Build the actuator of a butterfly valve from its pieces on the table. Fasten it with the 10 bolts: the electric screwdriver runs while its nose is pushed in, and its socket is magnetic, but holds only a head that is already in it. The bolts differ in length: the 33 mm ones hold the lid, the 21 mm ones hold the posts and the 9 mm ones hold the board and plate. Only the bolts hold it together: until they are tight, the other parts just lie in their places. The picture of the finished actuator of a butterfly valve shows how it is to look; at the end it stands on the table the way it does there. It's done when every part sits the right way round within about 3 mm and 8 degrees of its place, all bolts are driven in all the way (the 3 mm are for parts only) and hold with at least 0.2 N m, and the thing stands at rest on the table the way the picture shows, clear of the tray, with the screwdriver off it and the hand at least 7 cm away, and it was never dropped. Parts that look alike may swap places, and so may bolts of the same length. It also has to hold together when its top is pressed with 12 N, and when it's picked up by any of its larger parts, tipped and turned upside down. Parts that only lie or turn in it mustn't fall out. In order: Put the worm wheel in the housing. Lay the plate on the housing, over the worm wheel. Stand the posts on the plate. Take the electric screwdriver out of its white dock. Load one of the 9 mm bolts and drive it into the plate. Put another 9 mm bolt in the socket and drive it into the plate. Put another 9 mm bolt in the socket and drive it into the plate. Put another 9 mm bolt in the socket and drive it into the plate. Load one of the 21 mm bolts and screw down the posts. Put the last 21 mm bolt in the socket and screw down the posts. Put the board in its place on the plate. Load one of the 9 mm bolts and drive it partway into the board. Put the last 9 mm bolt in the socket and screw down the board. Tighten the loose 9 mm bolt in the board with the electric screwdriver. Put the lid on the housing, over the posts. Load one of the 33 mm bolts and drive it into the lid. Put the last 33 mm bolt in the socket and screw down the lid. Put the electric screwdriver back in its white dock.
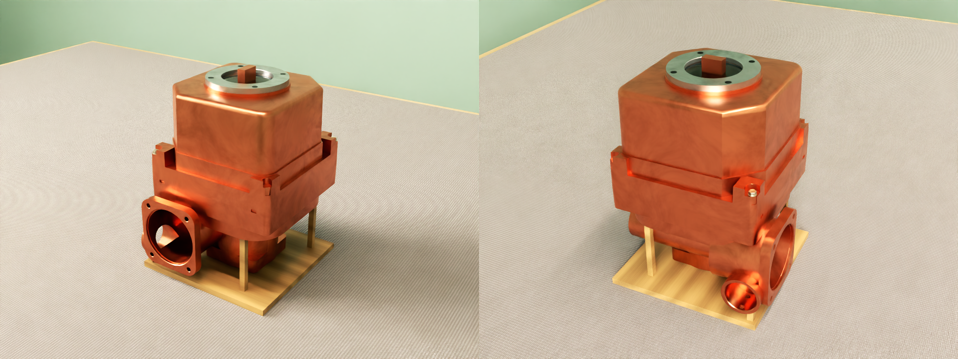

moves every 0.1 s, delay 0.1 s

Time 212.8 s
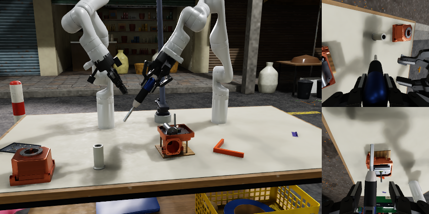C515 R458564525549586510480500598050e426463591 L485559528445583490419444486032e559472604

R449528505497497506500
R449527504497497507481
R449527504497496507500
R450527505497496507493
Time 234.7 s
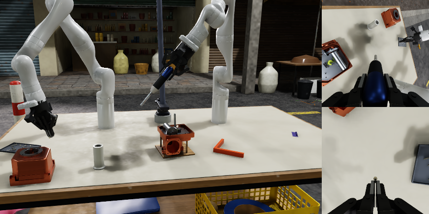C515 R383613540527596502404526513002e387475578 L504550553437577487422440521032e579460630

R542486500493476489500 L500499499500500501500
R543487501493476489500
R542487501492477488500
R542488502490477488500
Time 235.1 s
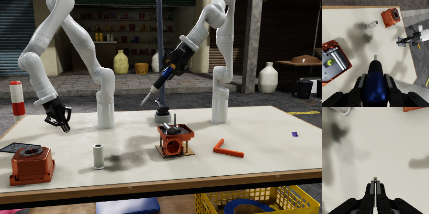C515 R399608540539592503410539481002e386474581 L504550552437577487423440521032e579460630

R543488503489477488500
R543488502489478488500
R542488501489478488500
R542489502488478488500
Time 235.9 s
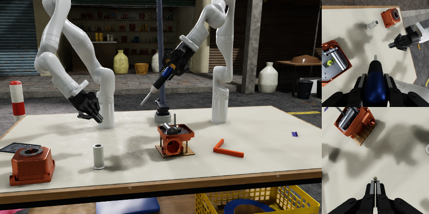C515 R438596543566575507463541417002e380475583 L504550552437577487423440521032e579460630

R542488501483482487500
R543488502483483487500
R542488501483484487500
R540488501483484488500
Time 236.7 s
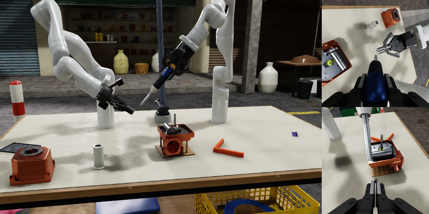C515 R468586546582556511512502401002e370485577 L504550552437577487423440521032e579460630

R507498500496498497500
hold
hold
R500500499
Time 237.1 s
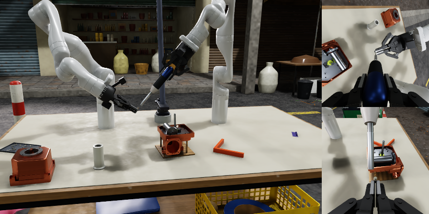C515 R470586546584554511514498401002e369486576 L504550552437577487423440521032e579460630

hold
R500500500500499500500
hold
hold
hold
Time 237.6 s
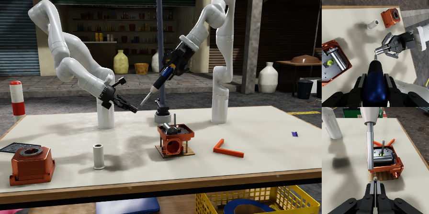C515 R470586546584554511514498401002e369486576 L504550552437577487423440521032e579460630

hold
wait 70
R502498502
R504496504
R505495506
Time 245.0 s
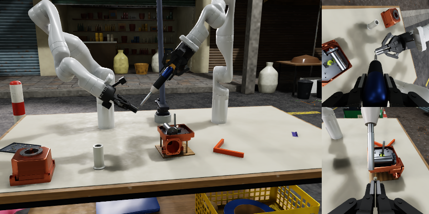C515 R471585547584554512515499401002e369485576 L504550552437577487423440521032e579460630

R505496505
R504496503
R502496502
R502498501
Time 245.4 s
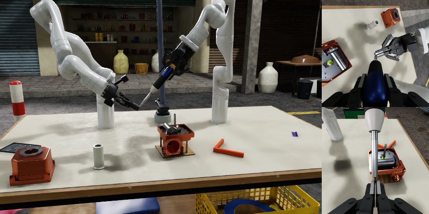C515 R472583548583554511514499401002e370484578 L504550552437577487423440521032e579460630

R503501501
R502500501499500505500
R500498501498501512500
R500497500497500516500
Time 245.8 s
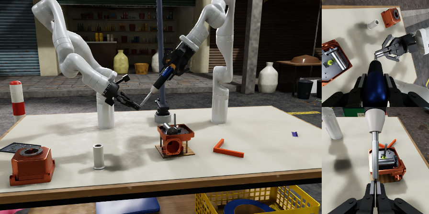C515 R473583548581558511514498401002e372482578 L504550552437577487423440521032e579460630

R500497500498500515500 L500499500500499501500
R500497499498500513500 L500499500506492502500e495500503
R500497500498500512500 L500499500514483503500e490500503
R500497500498500510500 L500499500518478503500e488500503
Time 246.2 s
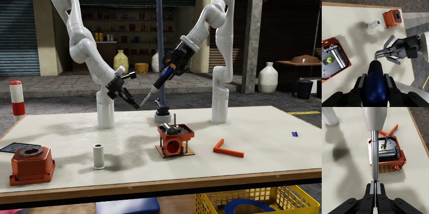C515 R473583548565576508514498401002e393468589 L504550552437577487422437505032e577460631

R500498500499500506500 L500500500518477503500e487501504
L500500500518478503500e486501503
R500500500 L500500500518478503500e486501502
L500499500519477503500e485502503
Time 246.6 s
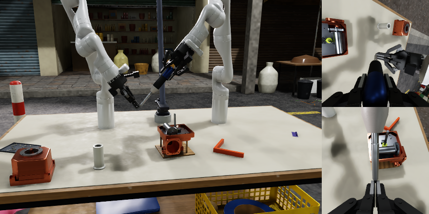C515 R473582548561579508514498401001e397466591 L504550552438577488430438463032e571460632

L500499499519477503500e483502503
R500500500 L500499499519478503500e482503502
L500499500518478503500e481503503
L500499500518478503500e479504504
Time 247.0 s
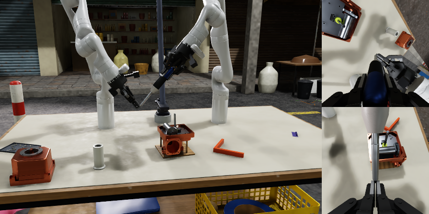C515 R473582548561579507514498401001e397466591 L503550552438578489451452427032e563461633

R500499500 L500499500513484502500
R501498501
R500499501
R500500500
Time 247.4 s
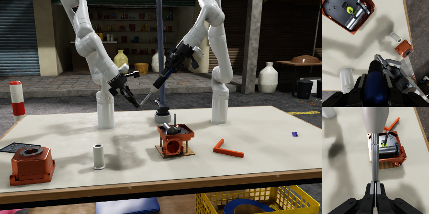C515 R473582549561579507514498401002e397466591 L503549552439578490463460416032e560462634

hold
hold
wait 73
R500500500500500500514
R500500500500500500506
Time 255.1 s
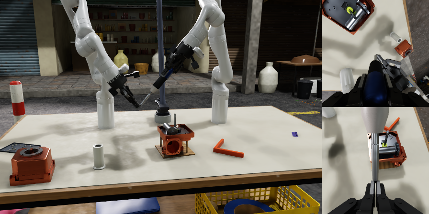C515 R473582548561579507514498401002e397466591 L503549552439578490463460416032e560462634

hold
hold
R498499500
R494496500
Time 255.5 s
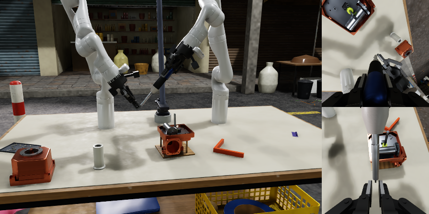C515 R473582548561579507514498401012e397466591 L503550552439579489463460416032e560462634

R487490498
R480483497
R472484498502502502500 L501499500
R462497501505506505500 L503498501500500498500
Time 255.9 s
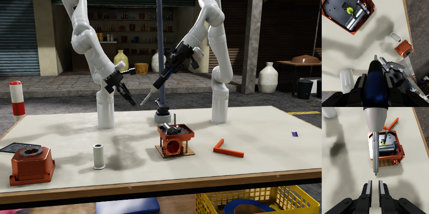C515 R467577548560579507514498401012e398464598 L503550552439578490463460416032e560462634

R455510501508510507500 L506496502501500494500
R451517502509512508500 L509494504502500490500
R449518502509512510503 L514494505503500485500
R449519504509512510503 L518492506503500480500e483504503
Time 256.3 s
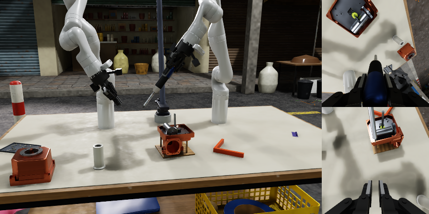C515 R450580548554584507501508400012e397464600 L506548553446583490460464416032e560462635

R449519504508512510503 L521491507504500476500
R449520504508513510497 L523490508505500474500
R450520503507513511500 L524491508504500474500
R450521503507513511500 L522495507504500477500
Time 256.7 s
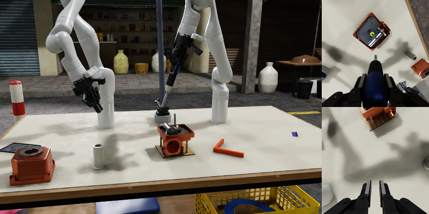C515 R429588549544589509481519404015e394465598 L514545556476597495452484414032e551464636

R449520502506513511500 L517505505503500482500
R449519502506514510500 L510521502502500489500
R449519502506514511500 L504533501
R449520502505514511500 L501538501
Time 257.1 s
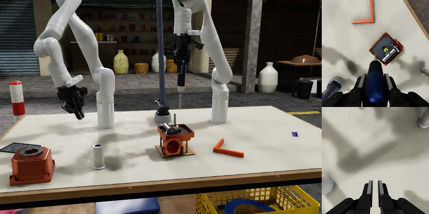C515 R405597550532594510457524413010e390467594 L521549558502600499450500414032e541469634

R450520501504513511500 L500532500500500500500e489505499
R449520502504514511500 L500523500
R450520503504514511500 L500513500
R450519502504514511500 L500505500
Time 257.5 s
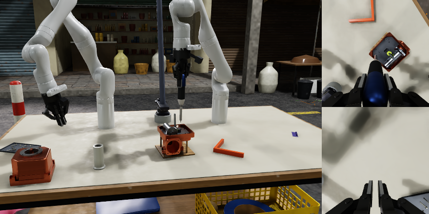C515 R384606551520597511437521426010e385471588 L521562558502600499449501414032e538470634

R451518502503514511500
R451519502502514511500
R451519503502514511500
R450519503502514511500
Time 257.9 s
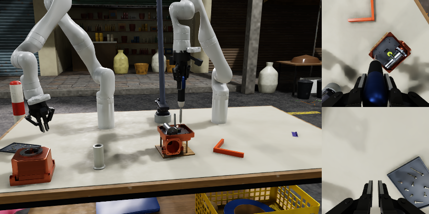C515 R363614552508599513420514442010e380476582 L521563558502600499449500414032e538470634

R451518503501514511500
R455516502501512510500
R463513501500510509500
R474510500500507507500
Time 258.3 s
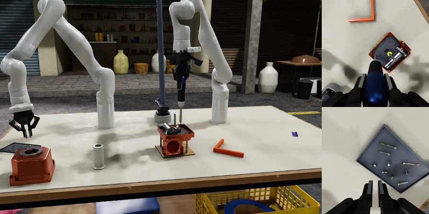C515 R345621553498599515410504457010e377481577 L521563558502600499450500414032e538470634

R485507500500504504500
R494502499500502502500
hold
hold
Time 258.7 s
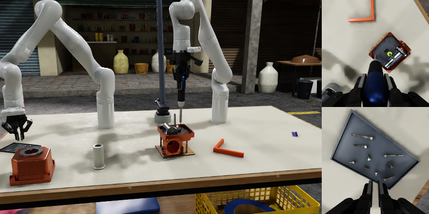C515 R338624553493599515407499464010e375483574 L521563558502600499449500414032e538470634

R500500500
hold
hold
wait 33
L501501500
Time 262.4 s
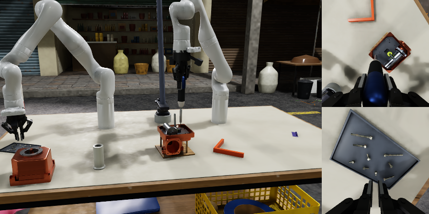C515 R338624553493599515407498464010e375483574 L521563558502600499450500414032e538470634

L501503500
L501505500
L501506499
L501506499
